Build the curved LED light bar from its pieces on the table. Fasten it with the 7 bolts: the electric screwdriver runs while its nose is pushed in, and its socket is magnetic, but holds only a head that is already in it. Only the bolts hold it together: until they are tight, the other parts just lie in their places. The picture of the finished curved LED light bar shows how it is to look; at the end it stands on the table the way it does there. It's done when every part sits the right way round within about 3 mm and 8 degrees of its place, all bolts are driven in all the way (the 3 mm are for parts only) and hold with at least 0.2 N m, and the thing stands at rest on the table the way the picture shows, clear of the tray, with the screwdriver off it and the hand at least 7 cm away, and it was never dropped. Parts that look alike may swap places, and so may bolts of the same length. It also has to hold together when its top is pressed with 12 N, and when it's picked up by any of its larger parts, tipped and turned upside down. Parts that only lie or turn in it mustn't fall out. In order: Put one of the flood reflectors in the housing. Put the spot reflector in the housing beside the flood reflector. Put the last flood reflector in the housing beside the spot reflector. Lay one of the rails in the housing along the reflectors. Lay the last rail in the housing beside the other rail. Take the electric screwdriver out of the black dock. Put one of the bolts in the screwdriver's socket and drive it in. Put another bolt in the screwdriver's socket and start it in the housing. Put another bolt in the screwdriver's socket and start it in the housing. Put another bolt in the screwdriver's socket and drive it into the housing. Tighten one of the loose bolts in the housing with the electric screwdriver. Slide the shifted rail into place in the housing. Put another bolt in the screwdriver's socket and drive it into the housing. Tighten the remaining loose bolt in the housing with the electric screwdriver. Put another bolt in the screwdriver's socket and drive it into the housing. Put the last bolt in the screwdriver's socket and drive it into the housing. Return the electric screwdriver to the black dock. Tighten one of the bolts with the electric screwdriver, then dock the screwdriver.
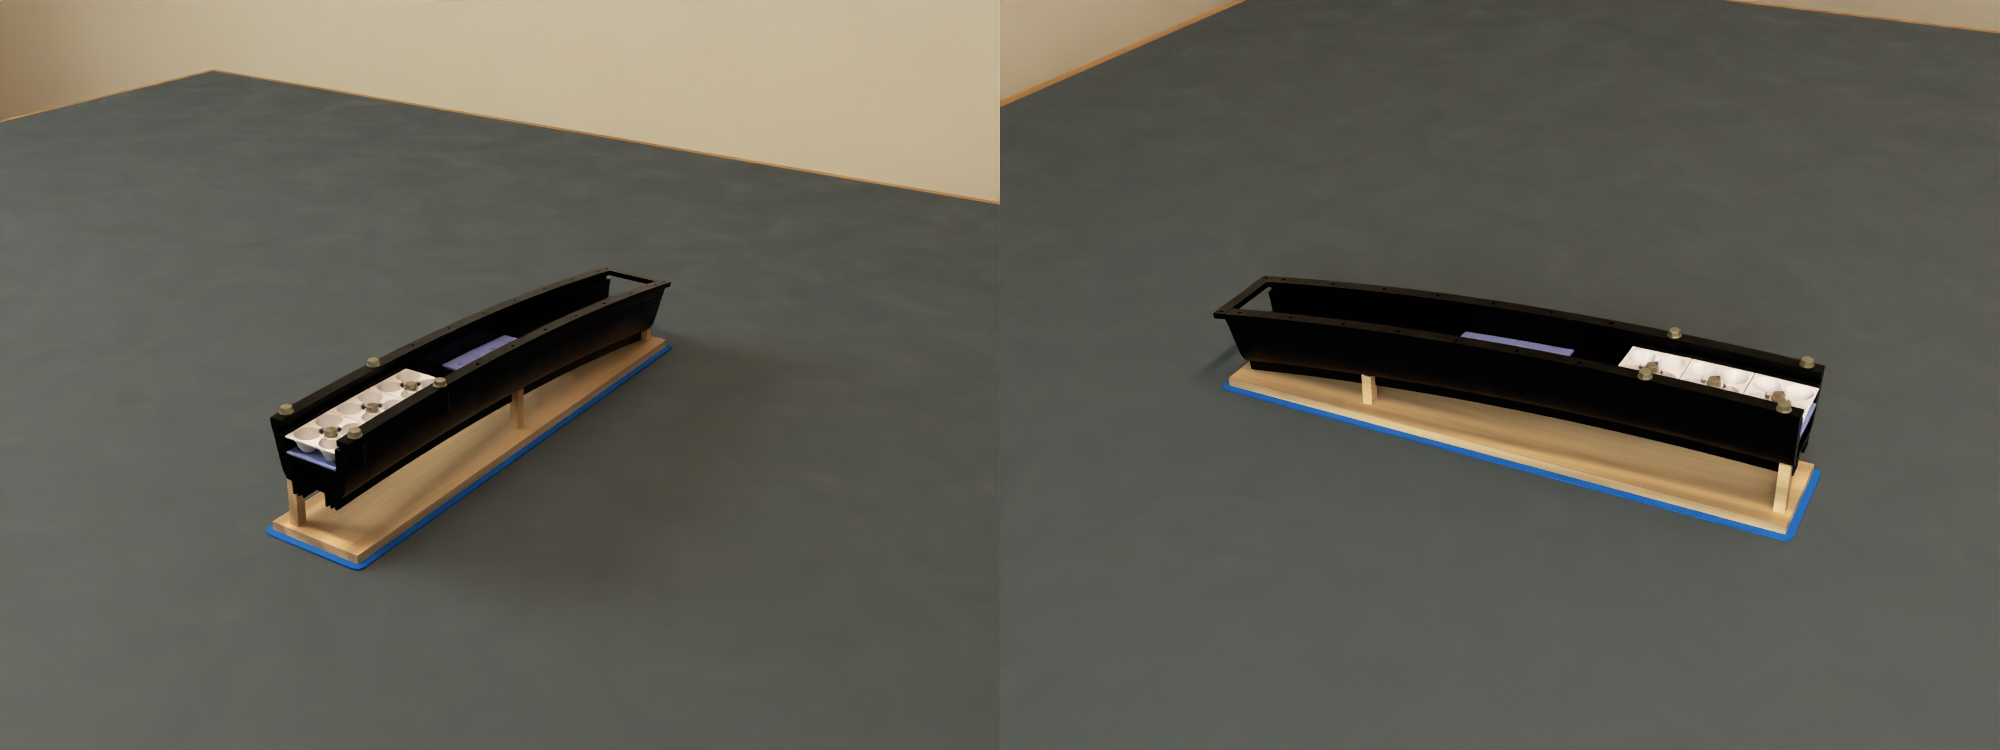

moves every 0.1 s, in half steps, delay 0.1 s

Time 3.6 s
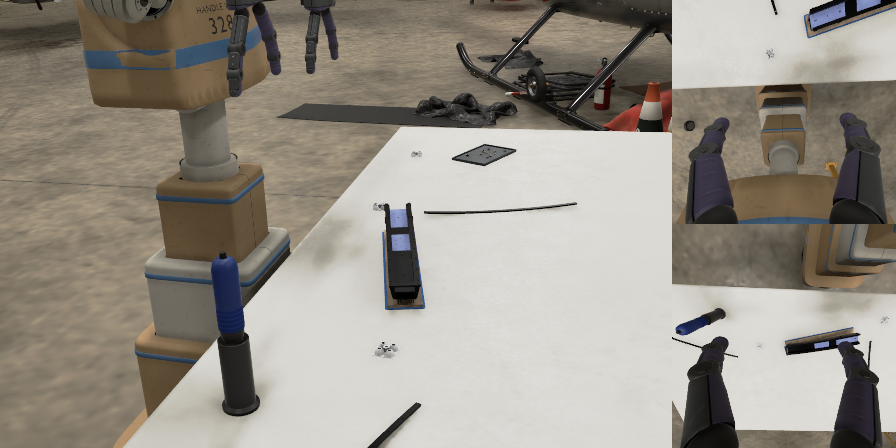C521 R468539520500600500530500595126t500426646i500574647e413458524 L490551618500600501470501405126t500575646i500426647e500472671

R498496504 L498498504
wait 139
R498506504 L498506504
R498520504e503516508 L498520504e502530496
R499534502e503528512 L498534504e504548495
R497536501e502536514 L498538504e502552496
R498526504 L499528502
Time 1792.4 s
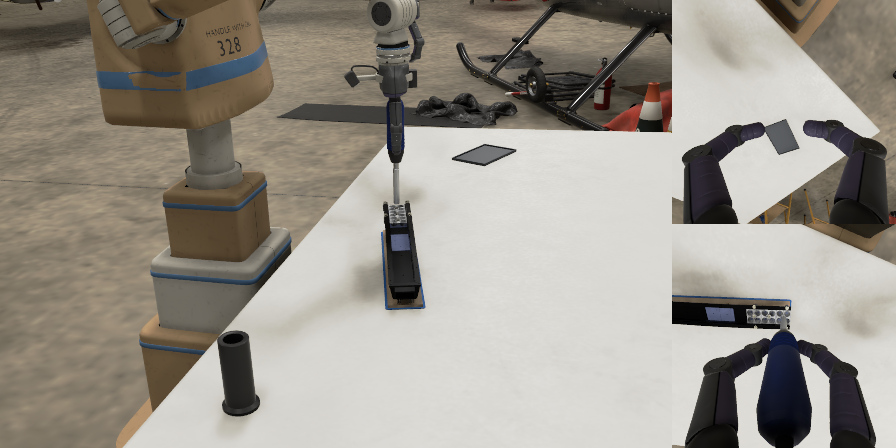C521 R522585585500600501504499600025t500479645i500520646e473497561 L535566687500600499457501590040t500528630i500472631e508482733

R497500501
R496500500
R496500500
hold
R496498498
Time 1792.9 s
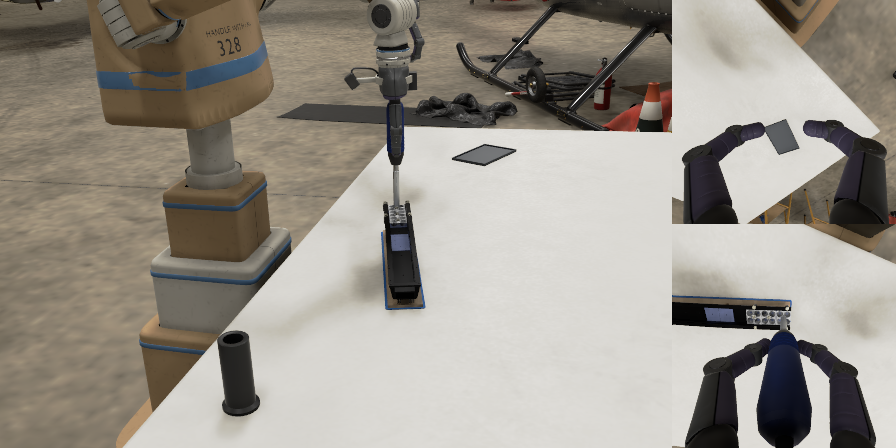C521 R522586585500600501504499600025t500479645i500520646e474497561 L535566687500600499456501590040t500528630i500472631e508482733

R498498499
hold
R497498501
R496498500
R496500500
hold
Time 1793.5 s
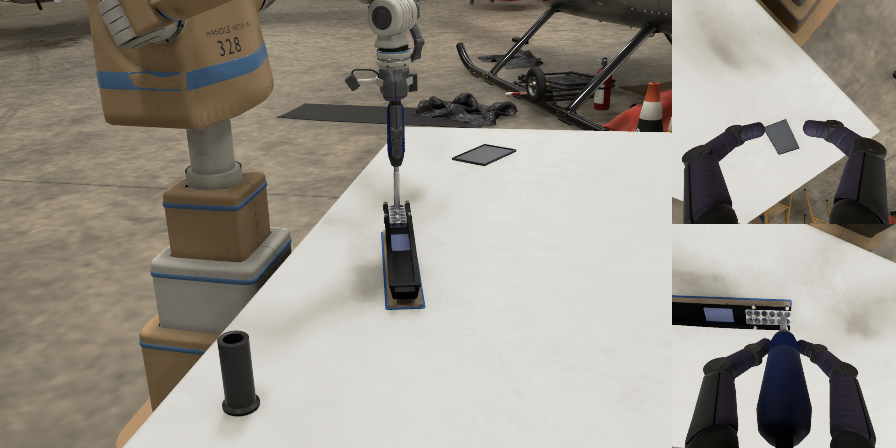C521 R522587585500600501504499600025t500479645i500520646e474498561 L535566687500600499457501590040t500528630i500472631e508482733

R496500500
R496500500
R496496498
Rt500527488
R498496499
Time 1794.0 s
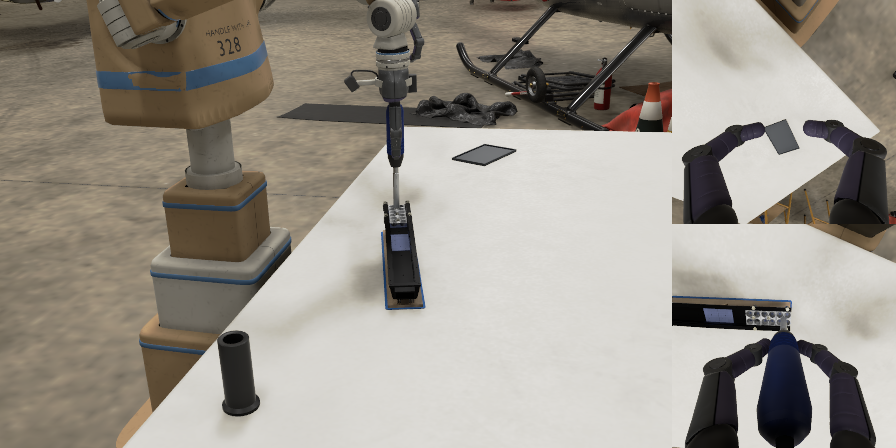C521 R521587584500600501504499600025t500479645i500520646e474498561 L535566687500600499456501590040t500528630i500472631e508482733

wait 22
Ri500460478
hold
hold
hold
hold
hold
hold
hold
hold
hold
hold
R496496500
hold
hold
hold
hold
hold
hold
hold
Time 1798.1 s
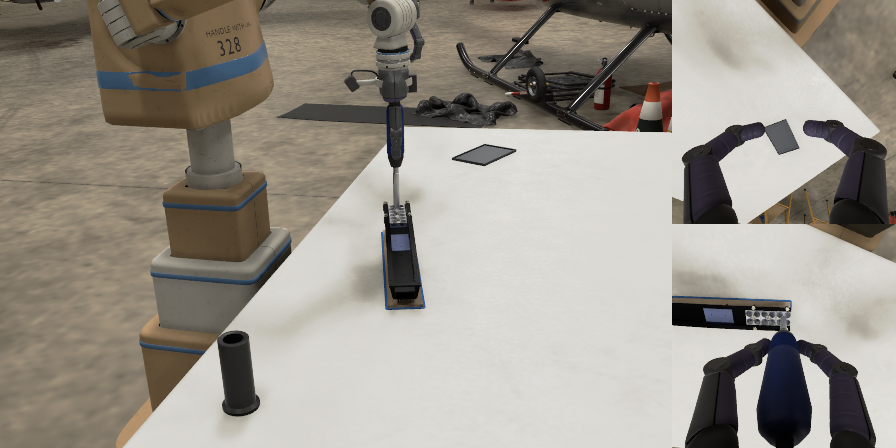C521 R521587585500600501504499600025t500479645i500520646e474498561 L535566687500600499457501590040t500528630i500472631e508482733

hold
hold
hold
hold
hold
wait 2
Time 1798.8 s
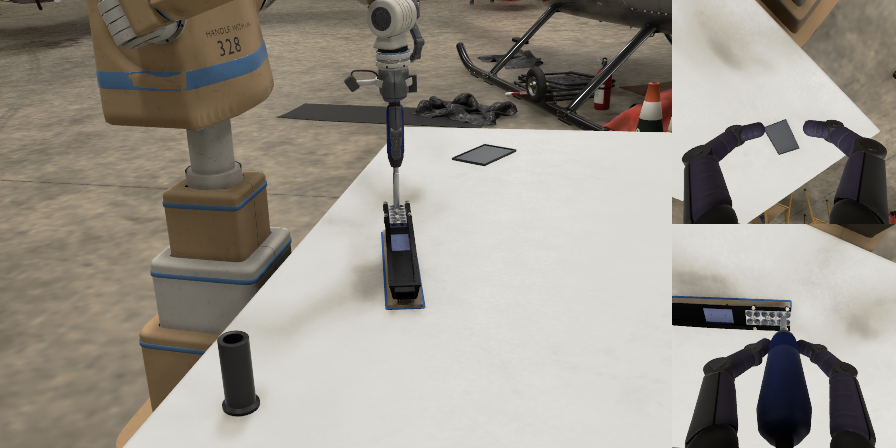C521 R521587585500600501504499600025t500479645i500520646e474498561 L535566687500600499457501590040t500528630i500472631e508482733

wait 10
R496492500
R497488501
R498486499
hold
hold
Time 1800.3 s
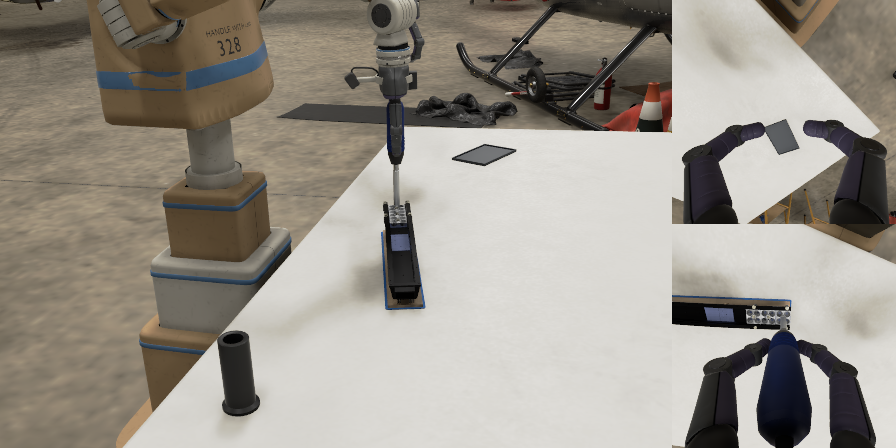C521 R522586585500600501504499600025t500479645i500520646e474497561 L535566687500600499457501590040t500528630i500472631e508482733

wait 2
R498498499
R498500499
hold
R496500500
R496500500
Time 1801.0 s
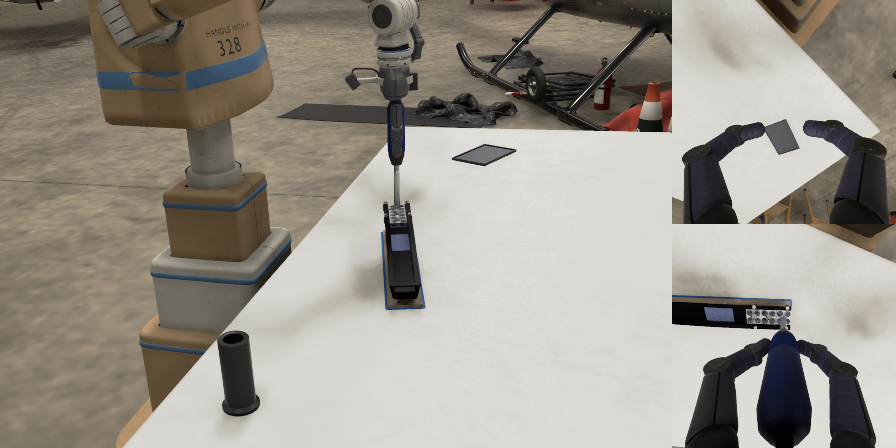C521 R522586584500600501504499600025t500479645i500520646e474498561 L535566687500600499457501590040t500528630i500472631e508482733

hold
R498498499
R498500499
R496500500
R496496500
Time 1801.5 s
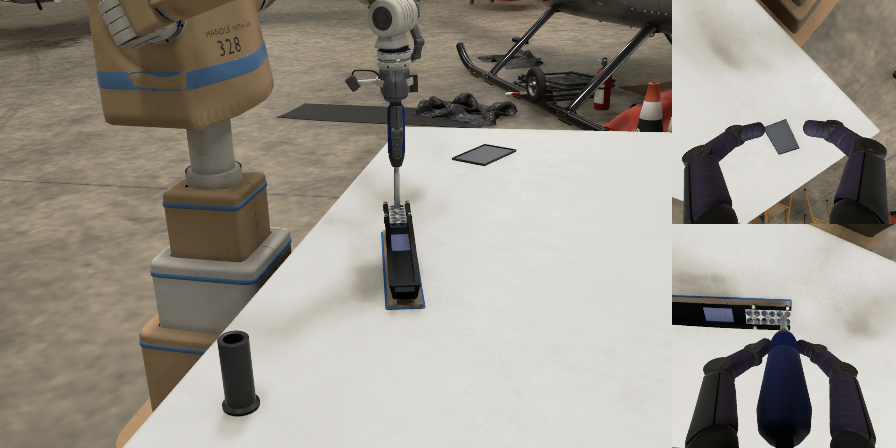C521 R522587585500600501504499600025t500479645i500520646e474498561 L535566687500600499457501590040t500528630i500472631e508482733

hold
hold
hold
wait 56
R496492498
R496488498
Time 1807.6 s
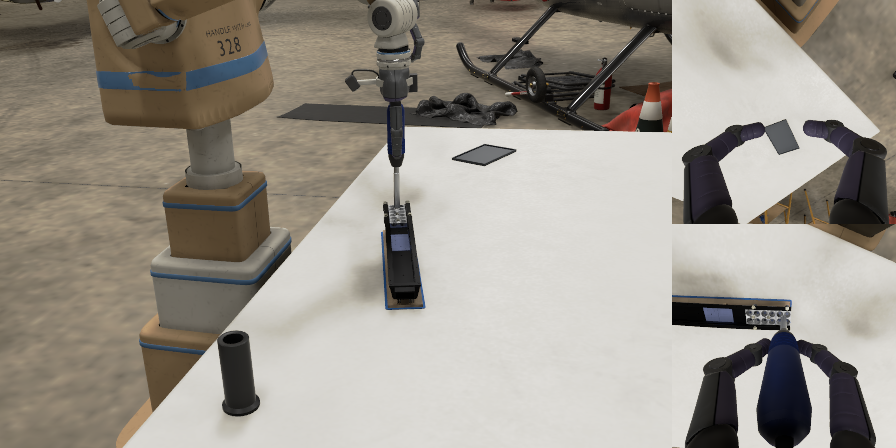C521 R522587585500600501504499600025t500479645i500520646e474498561 L535566687500600499457501590040t500528630i500472631e508482733

R496486498
hold
hold
hold
R496498500
R496500500
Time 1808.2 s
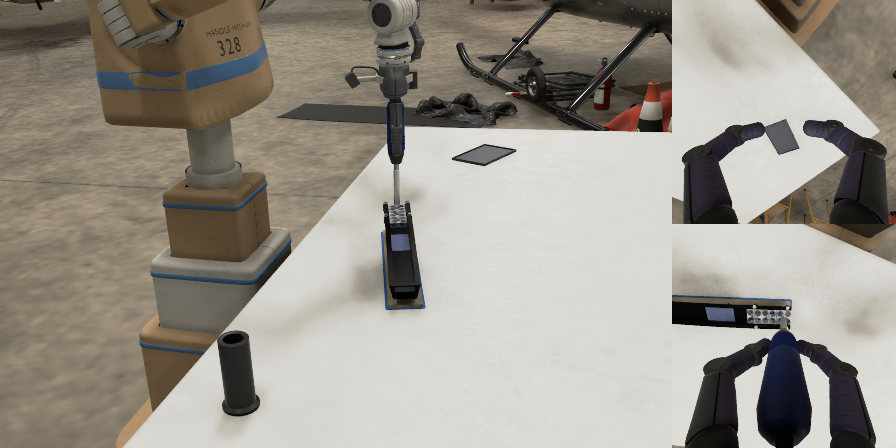C521 R522585584500600501504499600025t500479645i500520646e474497561 L535566687500600499456501590040t500528630i500472631e508482733

hold
R496498498
R496498498
R496500500
R496500500
hold
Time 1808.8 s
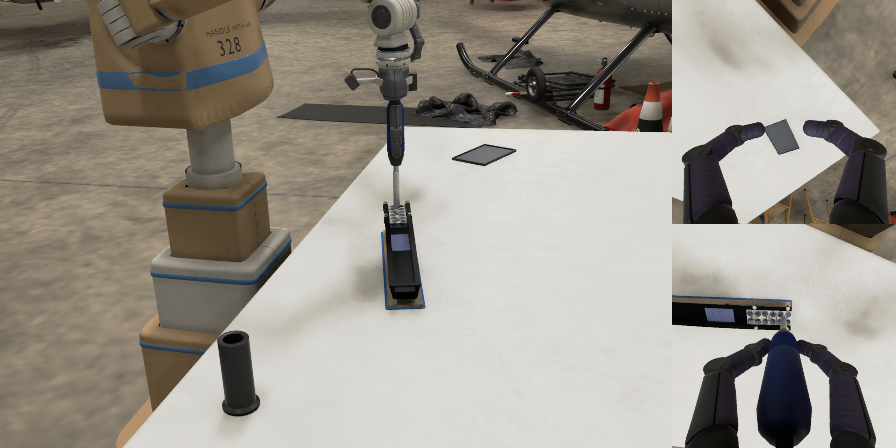C521 R522586584500600501504499600025t500479645i500520646e474498561 L535566687500600499457501590040t500528630i500472631e508482733

R496498498
R496498498
R496500498
R496496500
hold
R498496499
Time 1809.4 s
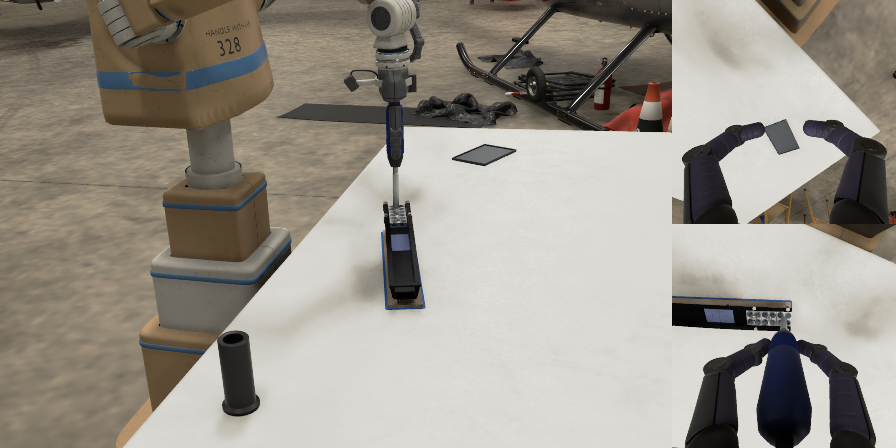C521 R521587584500600501504499600025t500479645i500520646e474498560 L535566687500600499456501590040t500528630i500472631e508482733

hold
hold
hold
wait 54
R496494500
R496490500
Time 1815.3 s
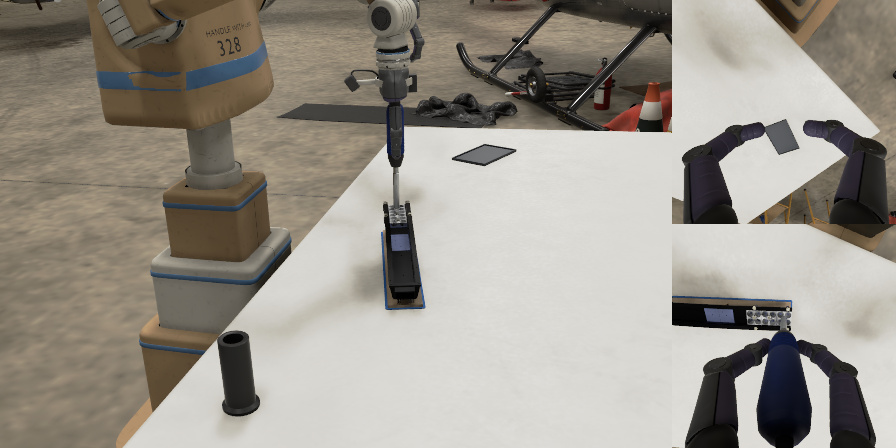C521 R521587584500600501504499600025t500479645i500520646e474498560 L535566687500600499457501590040t500528630i500472631e508482733

R497486501
hold
hold
hold
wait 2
R498498499
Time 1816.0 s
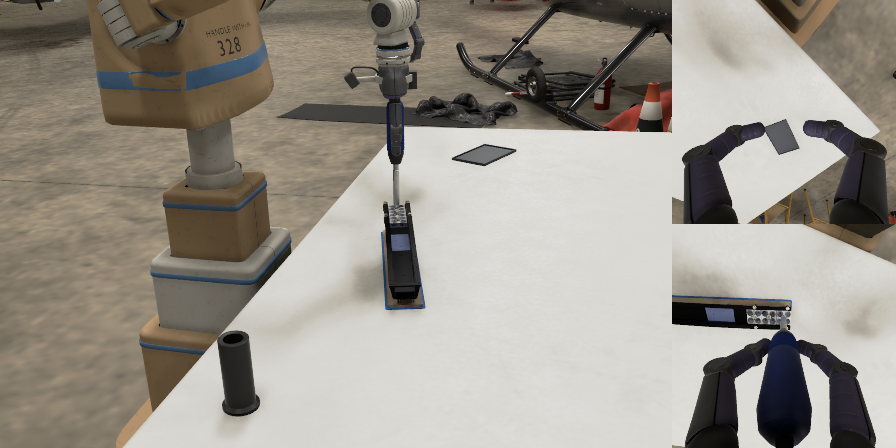C521 R522586584500600501504499600025t500479645i500520646e474497561 L535566687500600499456501590040t500528630i500472631e508482733

R498500499
R496500500
R496500500
hold
R497498501
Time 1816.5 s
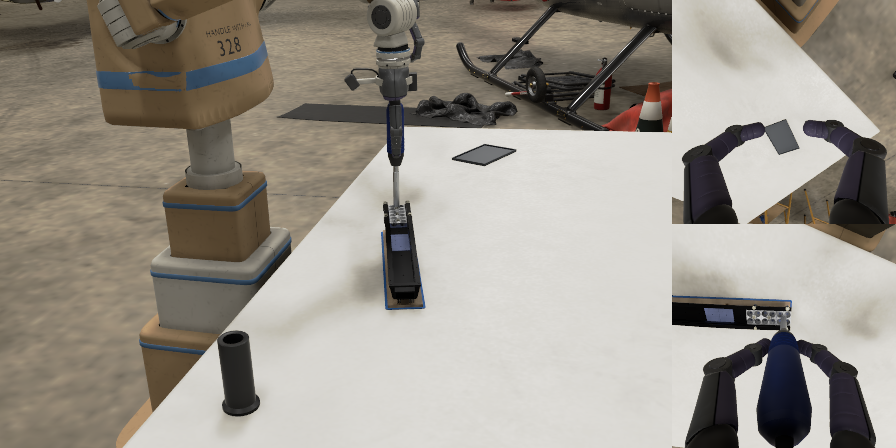C521 R522587584500600501504499600025t500479645i500520646e474498561 L535566687500600499457501590040t500528630i500472631e508482733

R497500501
hold
R496498498
hold
hold
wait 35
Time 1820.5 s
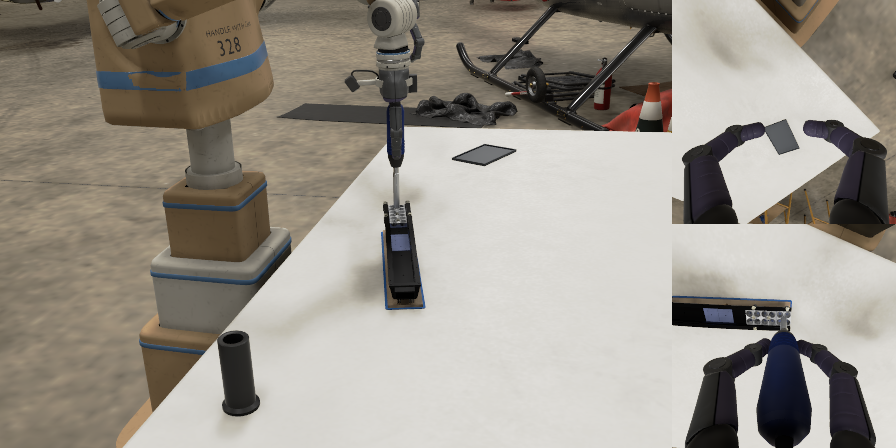C521 R522587584500600501504499600025t500479645i500520646e474498561 L535566687500600499457501590040t500528630i500472631e508482733

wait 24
R498498499
R498500499
hold
R496502500
hold
hold
R498502499
hold
hold
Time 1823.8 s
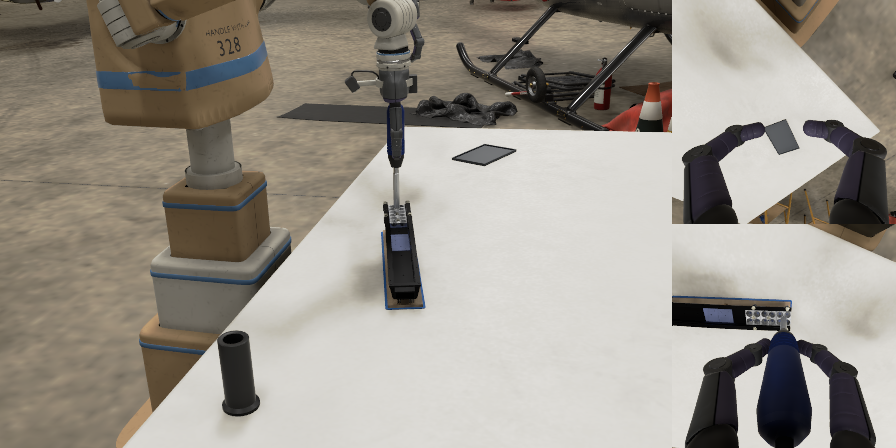C521 R522587584500600501504499600025t500479645i500520646e474499561 L535566687500600499456501590040t500528630i500472631e509482733

hold
hold
hold
hold
R496500498
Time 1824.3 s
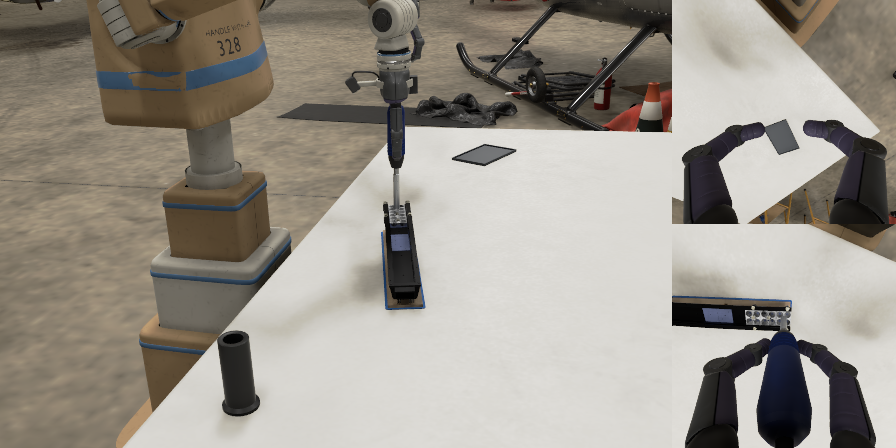C521 R522588585500600501504499600025t500479645i500520646e474499561 L535566687500600499456501590040t500528630i500472631e509482733

R496502498
hold
hold
hold
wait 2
Re510550487
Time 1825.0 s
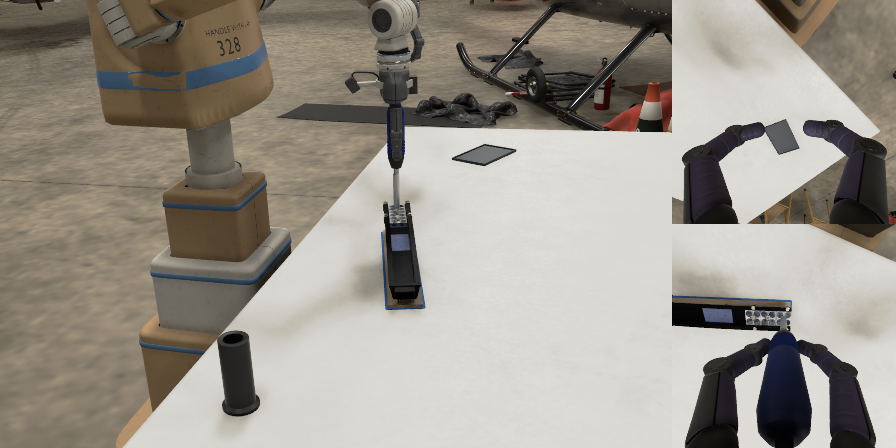C521 R522588584500600501504499600025t500479645i500520646e474499561 L535566687500600499456501590040t500528630i500472631e509482733

hold
R495502498500500500500
Rt500526488
R496504500
R496512498
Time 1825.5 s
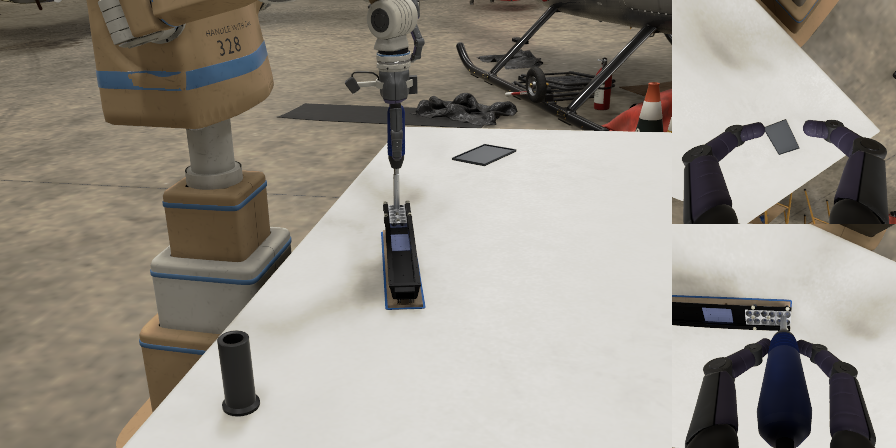C521 R522588585500600501504499600025t500479645i500520646e475505559 L535566687500600499457501590040t500528630i500472631e509482733

R496516498
hold
hold
R496510498
R496512498
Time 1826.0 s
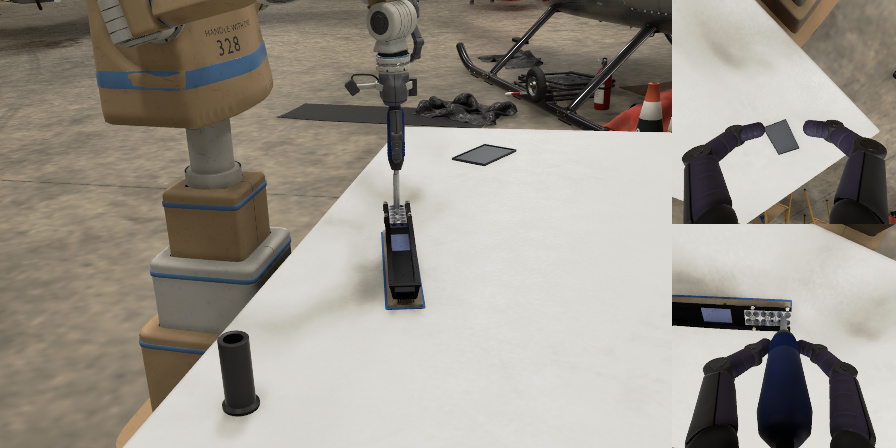C521 R522589585501600501504499600025t500479645i500520646e475505559 L535566687500600499457501590040t500528630i500472631e509482733

hold
hold
hold
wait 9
Re506542496
hold
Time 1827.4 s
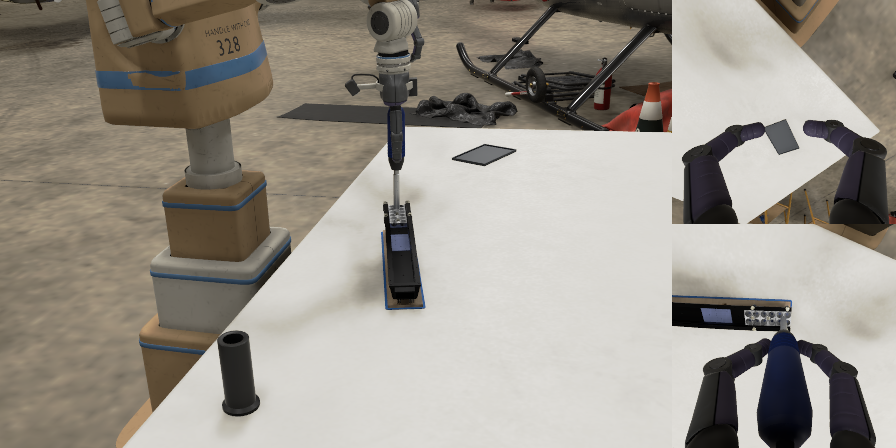C521 R522589585501600501504499600025t500479645i500520646e475505559 L535566687500600499457501590040t500528630i500472631e509482733

Rt500527488i500461479
hold
hold
hold
hold
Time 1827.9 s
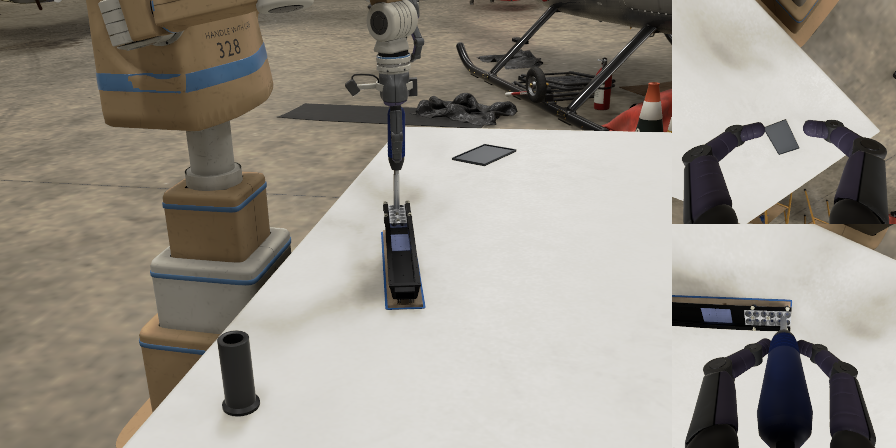C521 R522589585501600501504499600025t500479645i500520646e476509558 L535566687500600499457501590040t500528630i500472631e508482733

hold
hold
hold
hold
hold
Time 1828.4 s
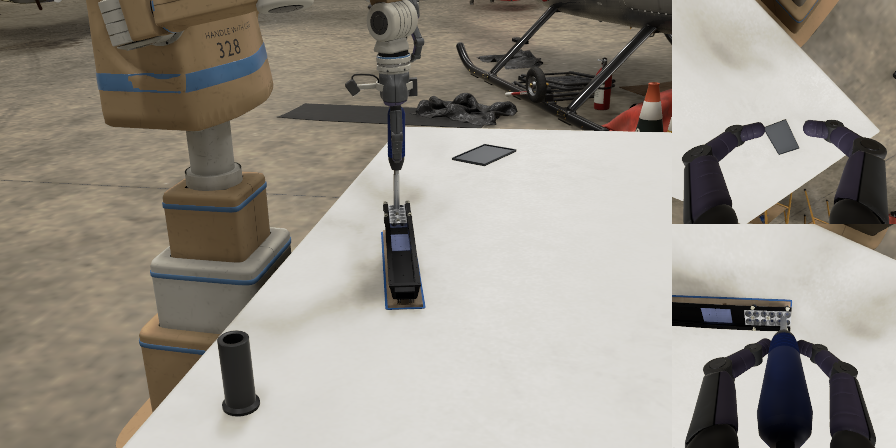C521 R522589585501600501504499600025t500479645i500520646e476509558 L535566687500600499457501590040t500528630i500472631e508482733

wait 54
R496510498t500523490i500465482
R496506498t500521491i500468485
R496498498t500519493i500470487e499492502
R496490498t500518493i500472488
R496476500t500517494i500473489e498474505
R496464500i500474489
R496440500t500517494i500475489e491448511
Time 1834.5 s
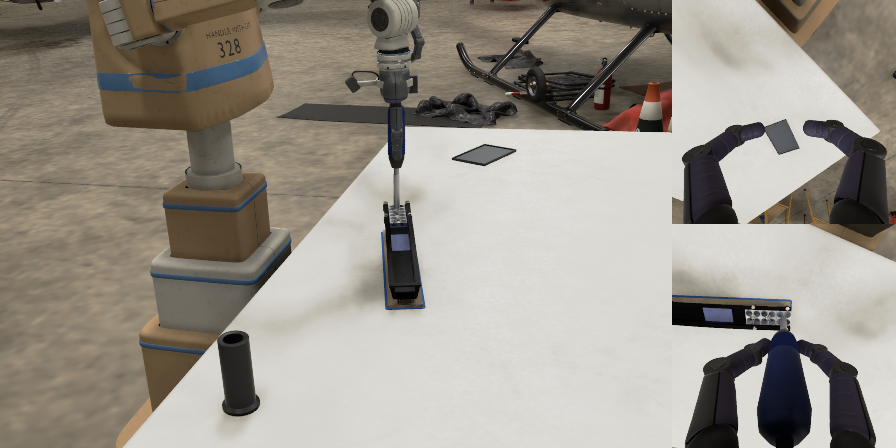C521 R522587585500600501504499600026t500478645i500521646e475507558 L535566687500600499456501590040t500528630i500472631e508482733

R494428499e486436520
R488424488t500516494i500476490e476432509
R473436468e469440486
R460456447e459450464
R453478435e456464452
